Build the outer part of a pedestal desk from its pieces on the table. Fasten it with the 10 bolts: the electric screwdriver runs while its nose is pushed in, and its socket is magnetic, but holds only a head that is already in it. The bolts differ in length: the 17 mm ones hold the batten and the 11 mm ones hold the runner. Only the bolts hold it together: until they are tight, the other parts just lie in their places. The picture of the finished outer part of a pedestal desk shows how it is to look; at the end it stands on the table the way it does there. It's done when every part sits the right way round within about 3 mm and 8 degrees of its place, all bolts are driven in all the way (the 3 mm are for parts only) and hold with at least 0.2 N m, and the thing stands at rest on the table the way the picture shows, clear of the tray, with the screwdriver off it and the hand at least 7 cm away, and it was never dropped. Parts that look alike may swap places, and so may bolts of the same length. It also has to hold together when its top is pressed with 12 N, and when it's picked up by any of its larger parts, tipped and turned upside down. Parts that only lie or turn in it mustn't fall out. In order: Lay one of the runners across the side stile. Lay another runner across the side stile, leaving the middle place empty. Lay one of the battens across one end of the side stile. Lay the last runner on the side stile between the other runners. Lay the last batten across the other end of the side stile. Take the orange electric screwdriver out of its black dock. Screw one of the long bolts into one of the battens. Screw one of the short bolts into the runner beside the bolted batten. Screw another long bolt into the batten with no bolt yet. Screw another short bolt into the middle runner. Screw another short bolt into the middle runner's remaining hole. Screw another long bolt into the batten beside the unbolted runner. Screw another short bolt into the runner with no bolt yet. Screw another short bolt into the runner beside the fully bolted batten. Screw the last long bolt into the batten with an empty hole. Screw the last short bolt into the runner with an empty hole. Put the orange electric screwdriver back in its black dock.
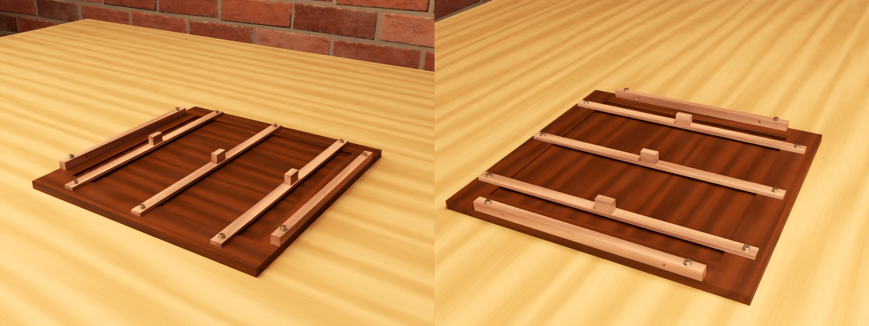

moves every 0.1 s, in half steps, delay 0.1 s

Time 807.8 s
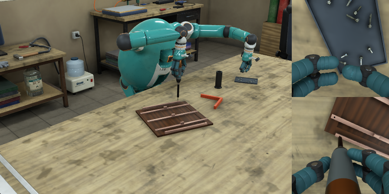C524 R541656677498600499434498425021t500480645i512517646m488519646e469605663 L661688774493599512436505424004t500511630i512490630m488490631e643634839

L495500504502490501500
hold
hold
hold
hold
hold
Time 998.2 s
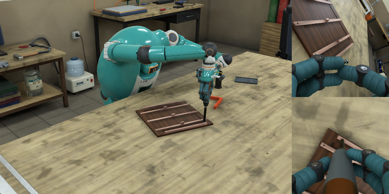C524 R569662612501600499445500417020t500481644i512517645m488519645e497613631 L570669686424537446440427534000t500505629i512496630m488496630e606665789

hold
R501508498
R501500498
R500496500
R502498501
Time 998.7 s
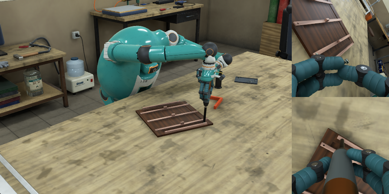C524 R569661611501600499444500417020t500481645i512517645m488519645e497613631 L570669686424537446440427534000t500505629i512496630m488496630e606665789

R502502501
R500504500
R500508500
hold
R501508498
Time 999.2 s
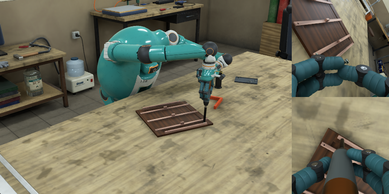C524 R569661612501600499445500417020t500481645i512517645m488519645e497613631 L571669686424537446440427534000t500505629i512496630m488496630e606665789

hold
hold
hold
hold
hold
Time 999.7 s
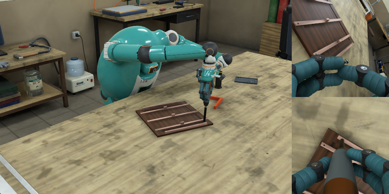C524 R569661611501600500445500417020t500481645i512517645m488519645e497613631 L571669686424537446440427534000t500505629i512496630m488496630e606665789

hold
hold
hold
hold
hold
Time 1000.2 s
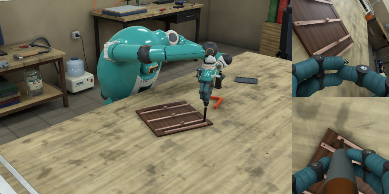C524 R569661611501600500445500417020t500481645i512517645m488519645e497613631 L571669686424537446440427534000t500505629i512496630m488496630e606665789

hold
hold
hold
hold
hold
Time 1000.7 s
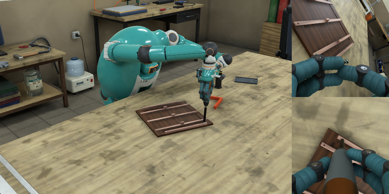C524 R569661611501600500445500417020t500481645i512517645m488519645e497613631 L571669686424537446440427534000t500505629i512496630m488496630e606665789

hold
hold
hold
hold
hold
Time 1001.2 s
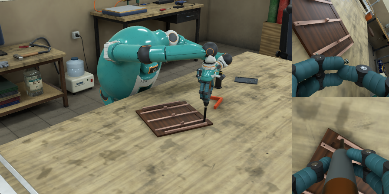C524 R569661611501600500445500417020t500481645i512517645m488519645e497613631 L571669686424537446440427534000t500505629i512496630m488496630e606665789

hold
R500506500
R500502500
R500498500
R501500498
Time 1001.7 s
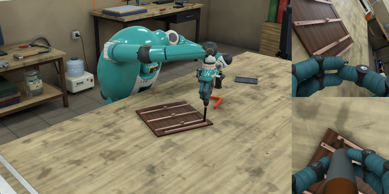C524 R569661612501600499445500417020t500481645i512517645m488519645e497613631 L571669686424537446440427534000t500505629i512496630m488496630e606665789

R502502497
R503504500
R503506500
R502508501
R502510501
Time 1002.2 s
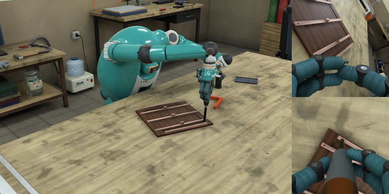C524 R569661611501600500445500417020t500481645i512517645m488519645e498613632 L571669686424537446440427534000t500505629i512496630m488496630e606665789

hold
hold
hold
hold
hold
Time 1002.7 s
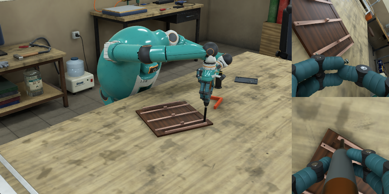C524 R569661611501600500445500417020t500481644i512517645m488519645e498613632 L571669686424537446440427534000t500505629i512496630m488496630e606665789

hold
hold
hold
hold
hold
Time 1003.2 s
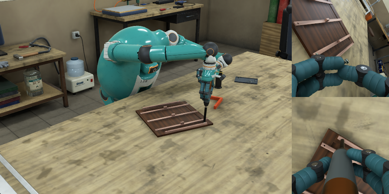C524 R569661611501600500445500417020t500481644i512517645m488519645e498613632 L571669686424537446440427534000t500505629i512496630m488496630e606665789

hold
hold
hold
hold
hold
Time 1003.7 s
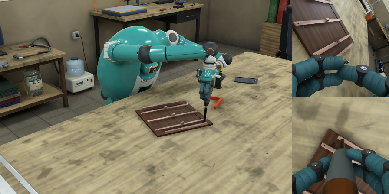C524 R569661612501600500445500417020t500481644i512517645m488519645e498613632 L571669686424537446440427534000t500505629i512496630m488496630e606665789

hold
hold
hold
hold
hold
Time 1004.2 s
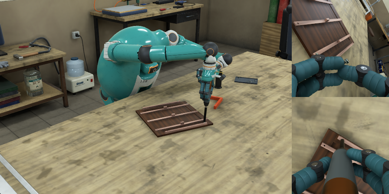C524 R569661612501600500445500417020t500481644i512517645m488519645e498613632 L571669686424537446440427534000t500505629i512496630m488496630e606665789

hold
hold
R500500500
R500498497
R502500497
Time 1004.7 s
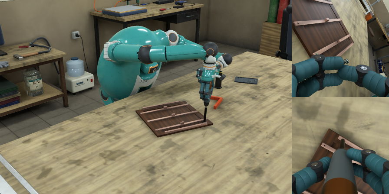C524 R569661612501600499445500417020t500481645i512516645m488519645e498613632 L571669686424537446440427534000t500505629i512496630m488496630e606665789

hold
R501504498
R500506497
R500508497
R501508498
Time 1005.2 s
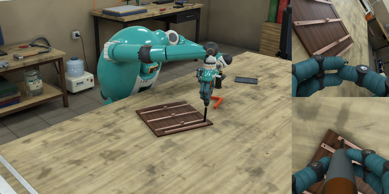C524 R570661611501600500445500417020t500480645i512516645m488519645e498613632 L571669686424537446440427534000t500505629i512496630m488496630e606665789

hold
hold
hold
hold
hold
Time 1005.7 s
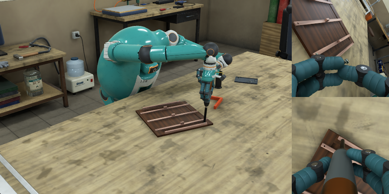C524 R570661611501600500445500417020t500481645i512516645m488519645e498613632 L571669686424537446440427534000t500505629i512496630m488496630e606665789

hold
hold
hold
R501506498
hold
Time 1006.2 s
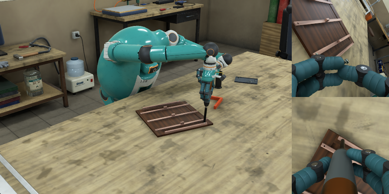C524 R570661611501600500445500417020t500481645i512516645m488519645e498613632 L571669686424537446440427534000t500505629i512496630m488496630e606665789

hold
hold
hold
hold
hold
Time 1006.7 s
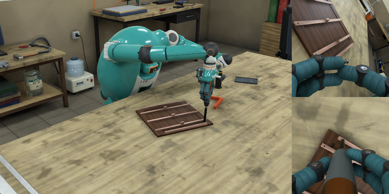C524 R570661611501600500445500417020t500481645i512516645m488519645e498613632 L571669686424537446440427534000t500505629i512496630m488496630e606665789

hold
hold
R500502497
R500498497
R501498498
R503500500i500487495
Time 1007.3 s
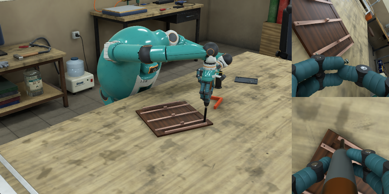C524 R570661611501600500445500417020t500480645i512516645m488519645e498613632 L571669686424537446440427534000t500505629i512496630m488496630e606665789

R503502500
R503504500
R500506500
hold
R501506498
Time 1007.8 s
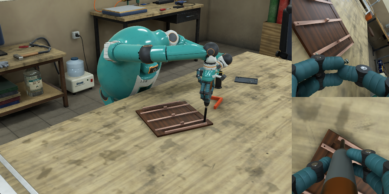C524 R570661611501600500445500417020t500481645i512516645m488519645e499613633 L571669686424537446440427534000t500505629i512496630m488496630e606665789

hold
hold
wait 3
R501508498
R500510497
R500510500
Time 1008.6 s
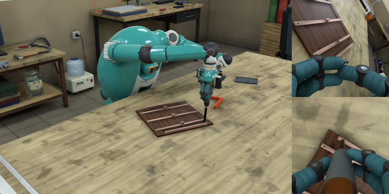C524 R570662611501600500445500417020t500481645i512516645m488519645e499613632 L571669686424537446440427534000t500505629i512496630m488496630e606665789

R500510500
R501512498
R500512497
hold
R500512497
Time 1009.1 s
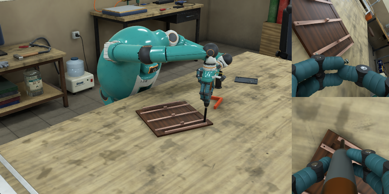C524 R570662611501600500445500417020t500481645i512516645m488519645e498614632 L570669686424537446440427534000t500505629i512496630m488496630e606665789

R501514498
hold
hold
R501514498
hold
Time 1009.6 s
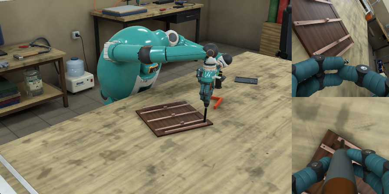C524 R570662611501600500445500417020t500481644i512516645m488519645e498614632 L570669686424537446440427534000t500505629i512496630m488496630e606665789

hold
hold
R501514498
hold
hold
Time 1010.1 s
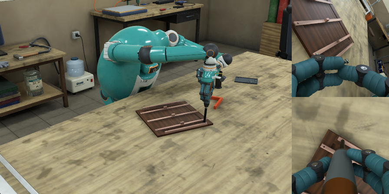C524 R570663611501600500445500417020t500481644i512516645m488519645e498614632 L570669686424537446440427534000t500505629i512496630m488496630e606665789

hold
hold
Re496518495
R501514498
hold
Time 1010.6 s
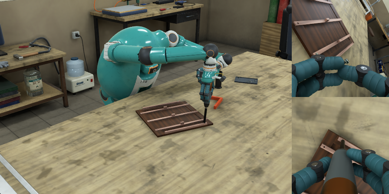C524 R570663611501600500445500417020t500481644i512516645m488519645e498615632 L570669686424537446441427534000t500505629i512496630m488496630e607666789

hold
L501502498
hold
hold
R500514497
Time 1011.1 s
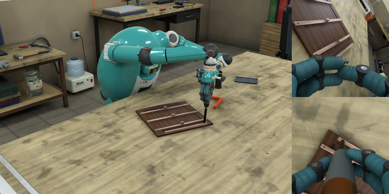C524 R570663611501600500445500417020t500481644i512516645m488519645e498616632 L571669686424537446440427534000t500505629i512496630m488496630e607666789

hold
hold
R501514498
hold
hold
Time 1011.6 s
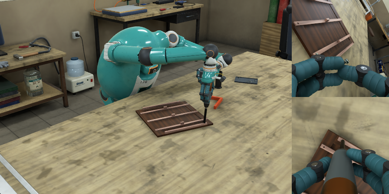C524 R570663611501600500445500417020t500481644i512516645m488519645e498616632 L571669686424537446440427534000t500505629i512496630m488496630e607666789

hold
R501514498
hold
Rm500481493
hold
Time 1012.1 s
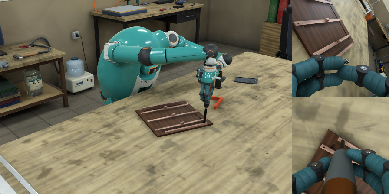C524 R570663611501600500445500417020t500481644i512516645m488519645e498616632 L571669686424537446440427534000t500505629i512496630m488496630e607666789

R501514498
hold
hold
R500514497
hold
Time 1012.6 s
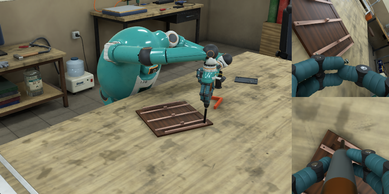C524 R570663611501600500445500417020t500481644i512516645m488519645e498616632 L571669686424537446440427534000t500505629i512496630m488496630e607666789

hold
R501514498
hold
hold
hold
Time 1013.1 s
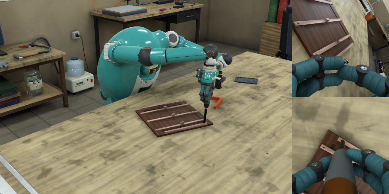C524 R570664611501600500445500417020t500481644i512516645m488519645e498616632 L571669686424537446440427534000t500505629i512496630m488496630e607666789

hold
R501514498
Rt500521491
hold
hold
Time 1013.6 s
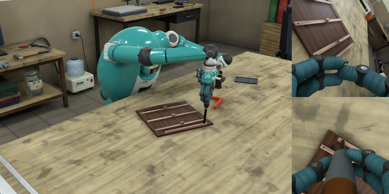C524 R570664611501600500445500417020t500481644i512516645m488519645e498616632 L571669686424537446440427534000t500505629i512496630m488496630e607666789

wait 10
R500512500
R500508500t500520492i500488496m500482493
R500506500t500510496i500494498m500491497
R500504500t500499500i500499500m500500501
R500504500t500498500i500501500m500501500
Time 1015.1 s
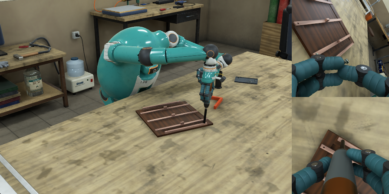C524 R570663611501600499444500417020t500480645i512516645m488519645e498616632 L571669686424537446440427534000t500505629i512496630m488496630e607666789

Rt500497500i500503500m500503500
Rt500497500i500504500m500504500
Rt500494500i500509500m500507500
Ri500510501m500507501
Rt500496501i500507501m500504501
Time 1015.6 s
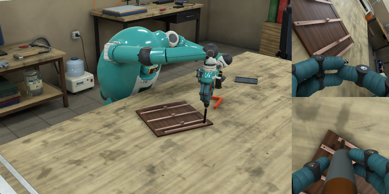C524 R570663611501600499445500417030t500476645i512521646m488524646e498616632 L571669686424537446440427534000t500505629i512496630m488496630e607666789

hold
Rt500498500i500502500m500501500
R500504500t500498500i500501500m500501500
R500500500
R500498500500500503500
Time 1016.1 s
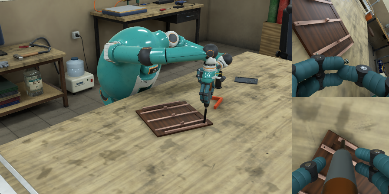C524 R570663611502600500444501417040t500471645i512528646m488528646e498616632 L571669686424537446440427534000t500505629i512496630m488496630e607666789

R500498500
R500498500
hold
hold
hold
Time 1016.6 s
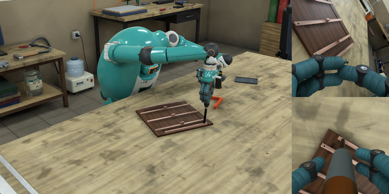C524 R570662611500600500445500417041t500470645i512528646m488529646e499615632 L571669686424537446440427534000t500505629i512496630m488496630e607666789

hold
hold
hold
hold
hold
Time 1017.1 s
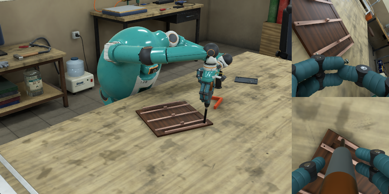C524 R570662611500600500444500417041t500470645i512528646m488529646e499615632 L571669686424537446440427534000t500505629i512496630m488496630e607666789

hold
hold
hold
hold
hold
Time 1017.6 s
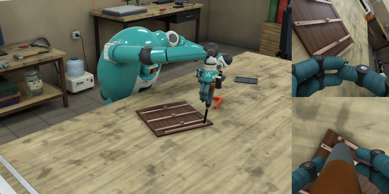C524 R570662611500600500444500417041t500470645i512528646m488529646e499615632 L571669686424537446440427534000t500505629i512496630m488496630e607666789

R500500500498500503500
R500502500496500509500
R500502503496500509500
R500502503
R498504499
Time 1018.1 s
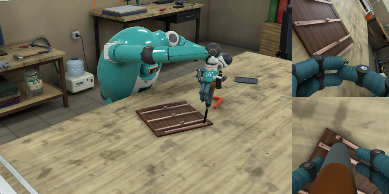C524 R570662611496600498444496417041t500470645i512528646m488529646e502615635 L571669686424537446440427534000t500505629i512496630m488496630e607666789

hold
R500506500
R502500501
hold
hold
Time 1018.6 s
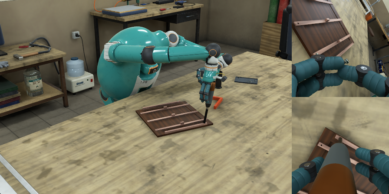C524 R570662611495600497444495417041t500470645i512528646m488529646e502615635 L571669686424537446440427534000t500505629i512496630m488496630e607666789

hold
hold
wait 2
Rt500501500
Rt500507498i500495499m500495499
Rt500513497i500490498m500490498
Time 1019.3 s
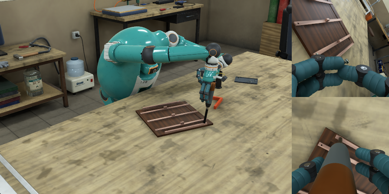C524 R570662611495600497444495417041t500470645i512528646m488529646e502615635 L571669686424537446440427534000t500505629i512496630m488496630e607666789

Rt500518494i500486496m500486496
Rt500515495i500488497m500488497
Rt500494503i500504502m500504502
Rt500494503m500502503
Rt500495502m500501503
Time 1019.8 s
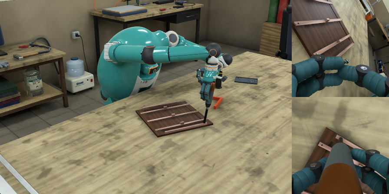C524 R570662612496600498445496417022t500480643i512522645m488516644e502615635 L571669686424537446440427534000t500505629i512496630m488496630e607666789

hold
Rm500496500
Rt500504499i500497499m500499499
Rt500511497i500492498m500494498
Rt500517494i500487496m500490496
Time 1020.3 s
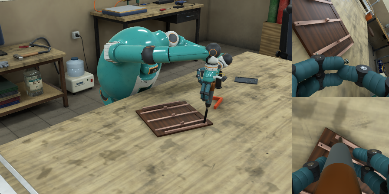C524 R570662611495600497444495417028t500475645i512525647m488517646e502615635 L571669686424537446440427534000t500505629i512496630m488496630e607666789

Rt500517494i500487496m500489496
Ri500486496m500491497
Rt500515495i500485496
Rm500496499
Rt500515494i500484495
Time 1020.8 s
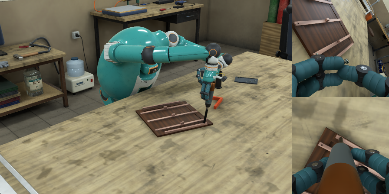C524 R570662612495600498444496417016t500481644i512521646m488508643e502615635 L571669686424537446440427534000t500505629i512496630m488496630e607666789

R501500498t500516494i500483495m500496499
hold
R500500500
Ri500482494
hold
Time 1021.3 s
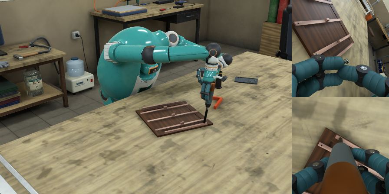C524 R570662611495600497444495417016t500482644i512522647m488508644e502615635 L571669686424537446440427534000t500505629i512496630m488496630e607666789

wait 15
R500502500t500510496i500488496m500498499
Rt500502499i500497499m500499500
Rt500499500i500501500m500501500
Rt500498500i500502500m500503500
Rt500497500i500503500m500504500
Rt500495500i500505500m500508501
Rt500493500i500505500m500516502
